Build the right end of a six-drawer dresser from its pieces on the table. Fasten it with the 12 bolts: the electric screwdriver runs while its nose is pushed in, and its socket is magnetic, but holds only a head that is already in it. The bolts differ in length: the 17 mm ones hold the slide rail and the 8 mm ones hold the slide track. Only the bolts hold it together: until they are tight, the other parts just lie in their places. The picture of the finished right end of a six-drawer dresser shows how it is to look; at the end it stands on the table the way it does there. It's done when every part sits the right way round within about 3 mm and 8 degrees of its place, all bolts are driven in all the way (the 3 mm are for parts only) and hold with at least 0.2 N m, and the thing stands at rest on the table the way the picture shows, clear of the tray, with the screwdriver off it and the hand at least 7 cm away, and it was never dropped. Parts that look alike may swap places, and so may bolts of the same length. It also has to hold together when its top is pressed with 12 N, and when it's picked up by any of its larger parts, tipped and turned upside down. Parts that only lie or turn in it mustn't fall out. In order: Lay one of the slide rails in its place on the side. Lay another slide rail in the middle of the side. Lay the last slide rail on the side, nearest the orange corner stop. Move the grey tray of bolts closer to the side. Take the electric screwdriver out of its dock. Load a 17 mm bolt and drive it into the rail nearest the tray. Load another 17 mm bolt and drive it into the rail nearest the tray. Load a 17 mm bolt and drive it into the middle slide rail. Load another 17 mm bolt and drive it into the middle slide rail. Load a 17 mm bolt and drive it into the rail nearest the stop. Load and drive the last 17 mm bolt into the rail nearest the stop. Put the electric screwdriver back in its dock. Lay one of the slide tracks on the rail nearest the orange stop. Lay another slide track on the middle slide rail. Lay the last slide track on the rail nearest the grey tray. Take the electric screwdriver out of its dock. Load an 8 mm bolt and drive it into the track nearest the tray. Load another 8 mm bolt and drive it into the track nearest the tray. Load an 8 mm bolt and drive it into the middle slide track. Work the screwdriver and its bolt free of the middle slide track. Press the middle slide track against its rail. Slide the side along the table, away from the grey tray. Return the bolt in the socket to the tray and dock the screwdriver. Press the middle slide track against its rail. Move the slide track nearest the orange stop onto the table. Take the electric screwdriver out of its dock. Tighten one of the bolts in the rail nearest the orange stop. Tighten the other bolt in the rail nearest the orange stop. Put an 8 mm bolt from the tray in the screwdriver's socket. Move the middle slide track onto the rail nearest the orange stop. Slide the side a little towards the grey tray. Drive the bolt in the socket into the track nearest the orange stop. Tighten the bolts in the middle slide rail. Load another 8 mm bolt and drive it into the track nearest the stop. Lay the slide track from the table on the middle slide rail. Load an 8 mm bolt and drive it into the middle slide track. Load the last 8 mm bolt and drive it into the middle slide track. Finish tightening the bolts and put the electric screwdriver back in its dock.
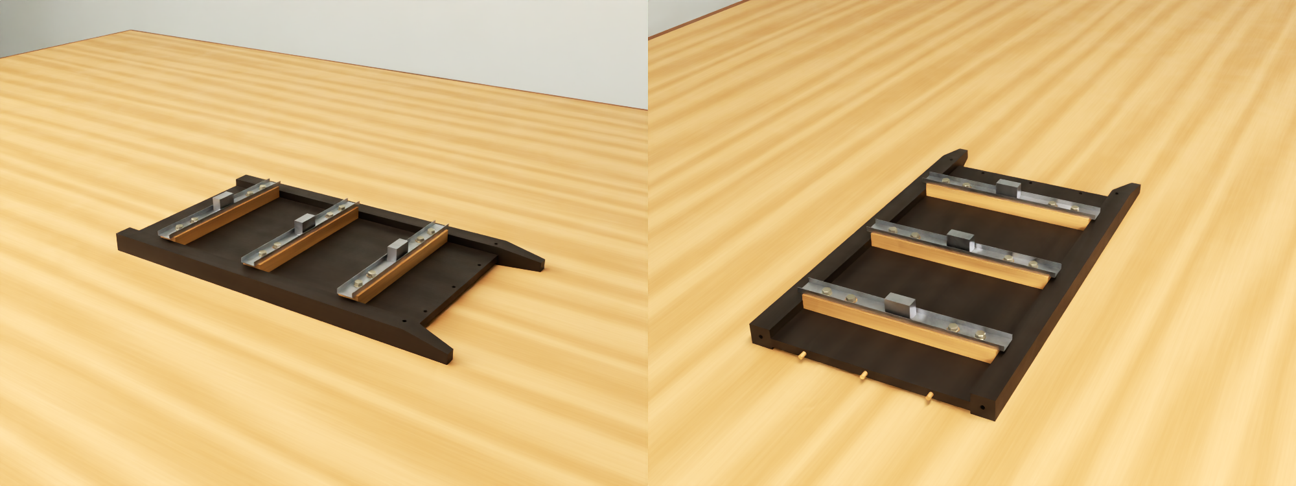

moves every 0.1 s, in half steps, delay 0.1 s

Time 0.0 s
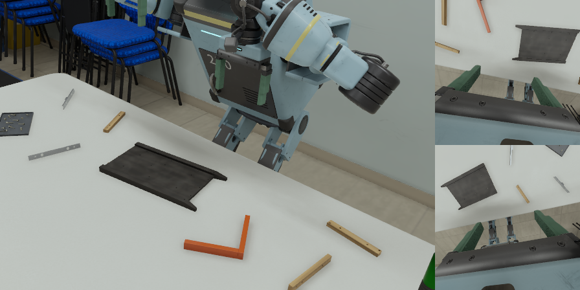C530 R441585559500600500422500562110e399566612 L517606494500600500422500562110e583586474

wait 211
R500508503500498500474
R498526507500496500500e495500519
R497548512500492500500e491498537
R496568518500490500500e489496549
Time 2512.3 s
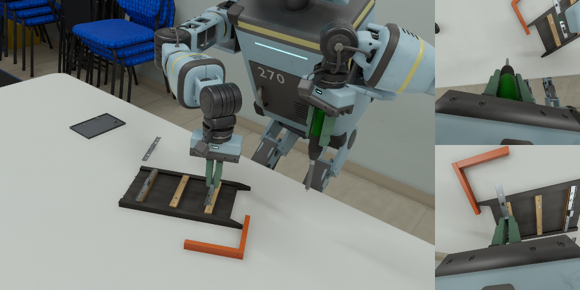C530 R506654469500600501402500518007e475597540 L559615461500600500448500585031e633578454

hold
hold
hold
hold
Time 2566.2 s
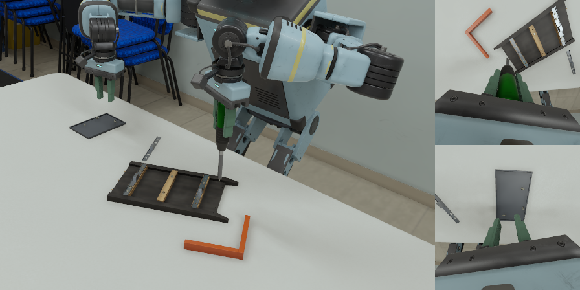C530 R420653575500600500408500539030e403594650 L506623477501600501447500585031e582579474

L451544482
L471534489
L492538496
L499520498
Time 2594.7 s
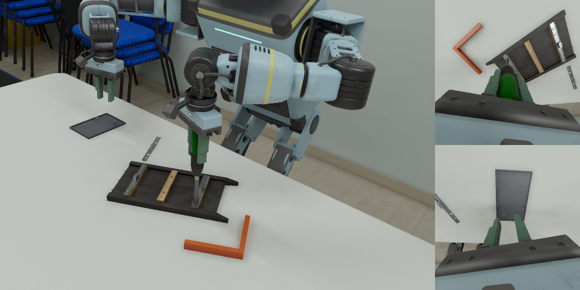C530 R420653575500600500408500539030e403593650 L495638473501600500447500585031e571586474

hold
hold
hold
hold
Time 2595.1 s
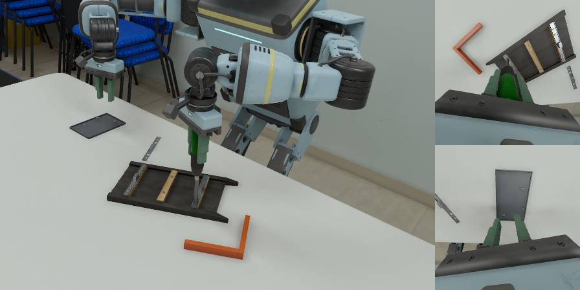C530 R420653575500600500408500539030e403593650 L495638473501600500447500585031e571586474

hold
hold
hold
hold
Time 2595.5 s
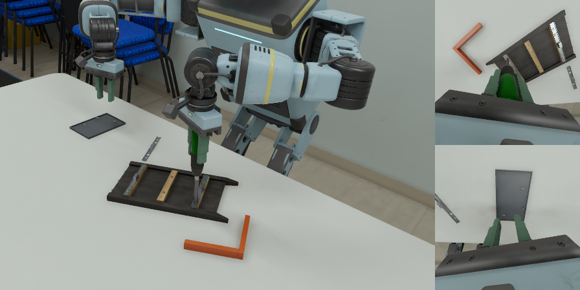C530 R420653575500600500408500539030e403593650 L495638473501600500447500585031e571586474

hold
hold
hold
hold
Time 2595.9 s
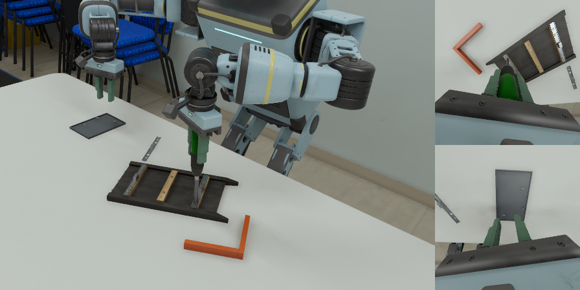C530 R420653575500600500408500539030e403593650 L495638473501600500447500585031e571586474

hold
hold
hold
hold
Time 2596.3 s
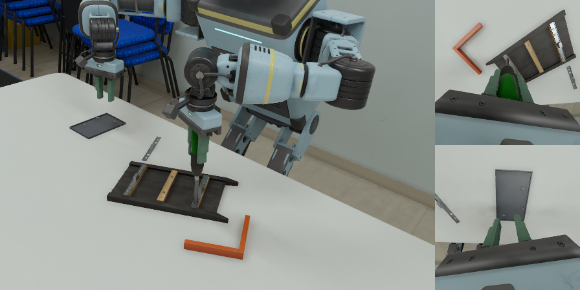C530 R420653575500600500408500539030e403593650 L495638473501600500447500585031e571586474

hold
hold
hold
L500502500
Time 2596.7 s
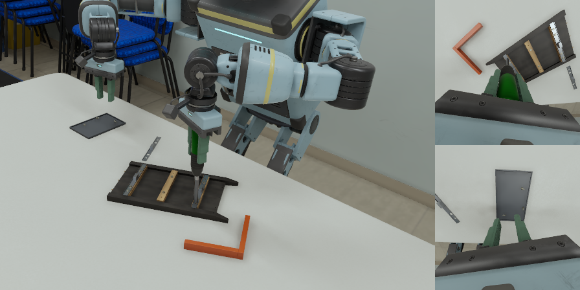C530 R420653575500600500408500539030e403593650 L495638473501600500447500585031e571586474

L500504500
L502506499
L500508500
L499508498
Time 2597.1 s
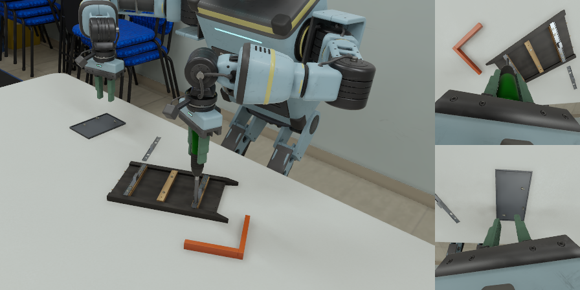C530 R420653575500600500408500539030e403593650 L495638473500600500447500585031e572586474

L499508498
hold
L500508500
hold
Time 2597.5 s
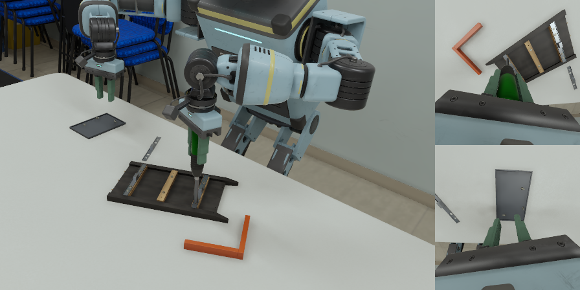C530 R420653575500600500408500539030e403593650 L495638473501600501447500585031e571586474

hold
L499508498
hold
hold
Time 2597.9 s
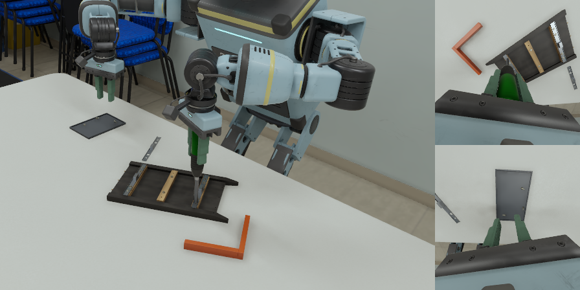C530 R420653575500600500408500539030e403593650 L495638473501600500447500585031e571586474

L500508500
hold
hold
L500510500
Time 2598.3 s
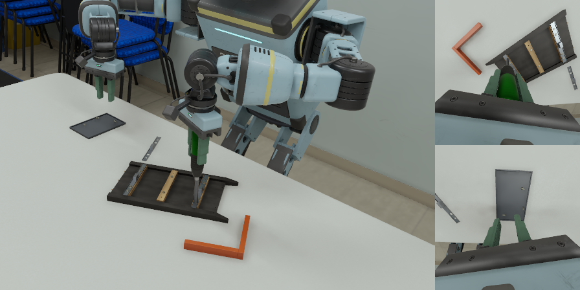C530 R420653575500600500408500539030e403593650 L495638473501600500447500585031e571586474

hold
hold
hold
hold
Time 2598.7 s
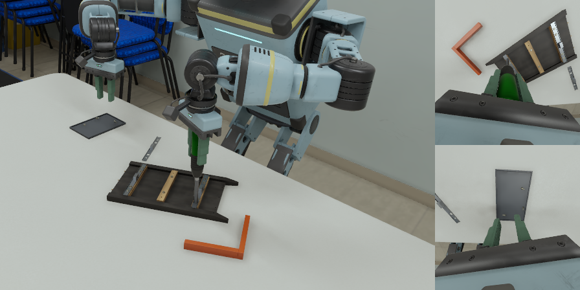C530 R420653575500600500408500539030e403593650 L495639473501600500447500585031e571586474

L499508498
hold
hold
L500510500
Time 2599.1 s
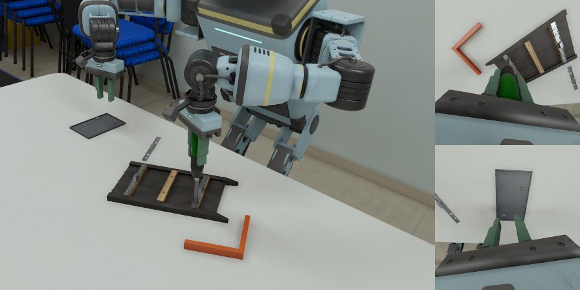C530 R420653575500600500408500539030e403593650 L495639473501600500447500585031e571586474

hold
hold
hold
hold
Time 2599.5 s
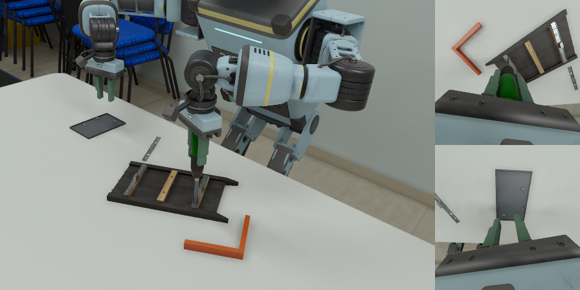C530 R420653575500600500408500539030e403593650 L495639473501600500447500585031e571586474

hold
hold
hold
L499504498
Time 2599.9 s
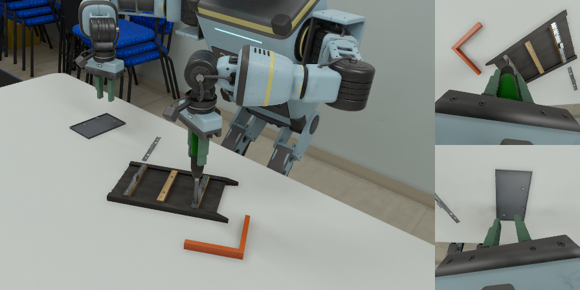C530 R421653575500600500408500539030e403593650 L495639473501600500447500585031e571586474

L497502500
L497500500
L497498500
L499500498
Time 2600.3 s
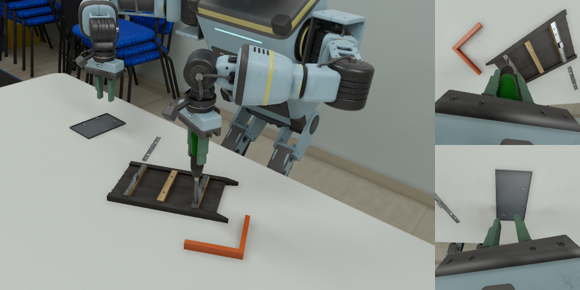C530 R420653575500600500408500539030e403593650 L495638473501600500447500585031e571586474

hold
hold
hold
hold
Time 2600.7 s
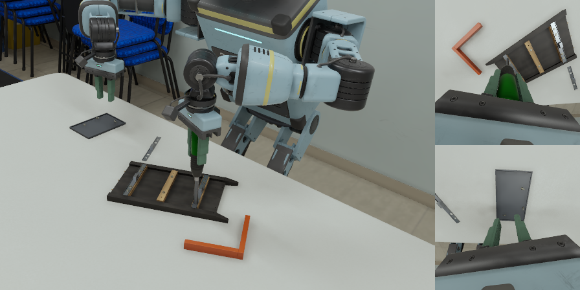C530 R420653575500600500408500539030e403593650 L495638473501600500447500585031e571586474

hold
hold
hold
hold
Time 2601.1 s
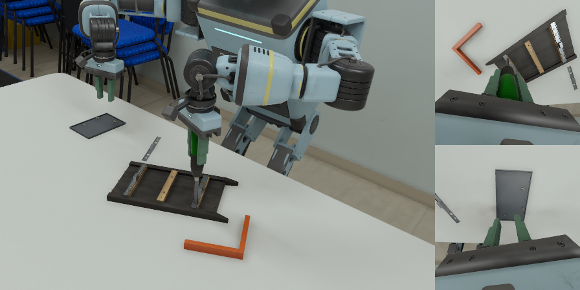C530 R420653575500600500408500539030e403593650 L495638473501600501447500585031e571586474

hold
hold
hold
hold
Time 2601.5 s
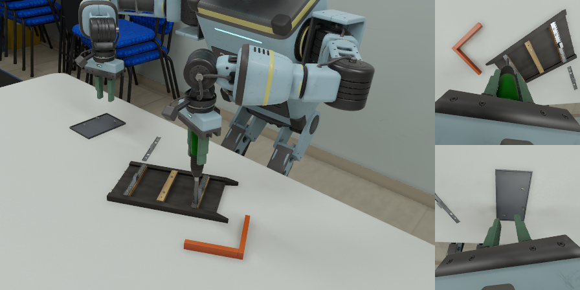C530 R420653575500600500408500539030e403593650 L495638473501600500447500585031e571586474

hold
hold
hold
hold
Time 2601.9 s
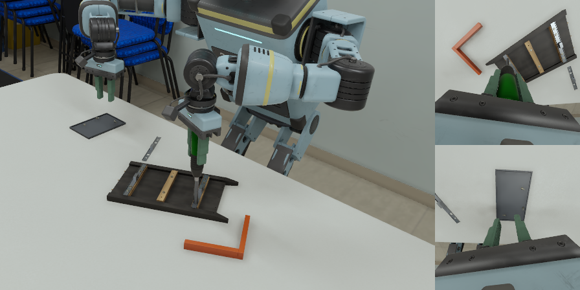C530 R420653575500600500408500539030e403593650 L495638473501600500447500585031e571586474

hold
hold
hold
hold
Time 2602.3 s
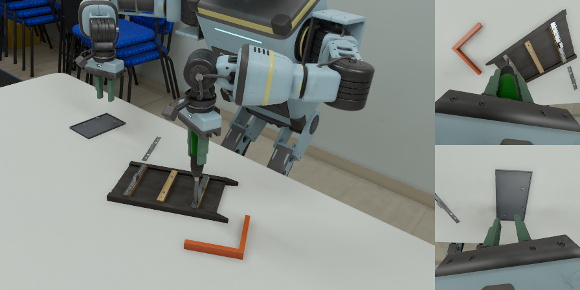C530 R420653575500600500408500539030e403593650 L495638473501600500447500585031e571586474

hold
hold
hold
hold
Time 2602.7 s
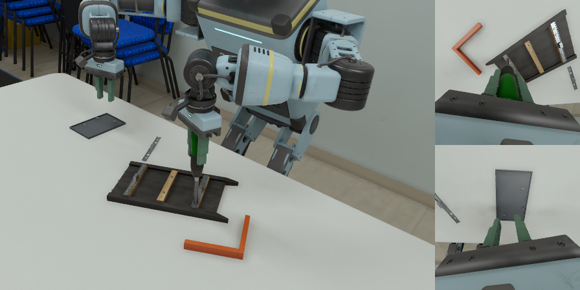C530 R420653575500600500408500539030e403593650 L495638473501600500447500585031e571586474

hold
hold
hold
hold
